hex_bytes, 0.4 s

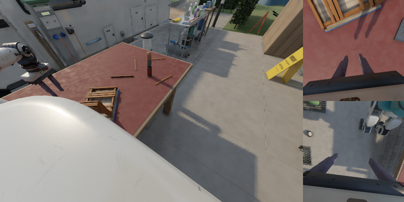R 420 238 -1, 0 100 -1, -82 0 58, 128. L -593 461 456, 0 100 0, -15 0 -99, 43. Base. Head 35 50. Camera 540, 0 77 64, 100 0 0

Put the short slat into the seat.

8008008008008008000007FE801803800800800A902657FF805800800
